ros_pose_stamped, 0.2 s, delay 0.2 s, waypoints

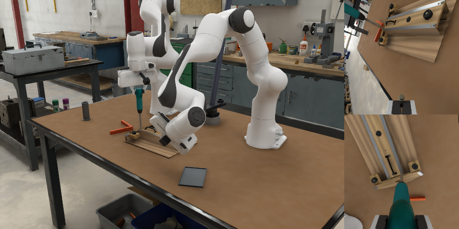R 431 -116 253, 1 4 -100, 97 -26 0, 34. L 560 195 134, -20 -79 -58, -36 61 -70, 2. Camera 1456 1134 686, -67 -67 -33, -70 71 -1
right_pose: {position: {x: 0.4310, y: -0.1163, z: 0.2532}, orientation: {x: -0.792, y: -0.610, z: -0.018, w: 0.013}}
right_gripper: {position: 0.0341}
left_pose: {position: {x: 0.5597, y: 0.1949, z: 0.1338}, orientation: {x: 0.123, y: -0.881, z: 0.423, w: 0.171}}
left_gripper: {position: 0.0019}

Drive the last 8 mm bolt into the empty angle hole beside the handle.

right_pose: {position: {x: 0.4304, y: -0.1171, z: 0.2498}, orientation: {x: -0.793, y: -0.609, z: -0.017, w: 0.011}}
right_gripper: {position: 0.0002}
left_pose: {position: {x: 0.5659, y: 0.1812, z: 0.1332}, orientation: {x: 0.245, y: -0.817, z: 0.447, w: 0.271}}
left_gripper: {position: 0.0004}
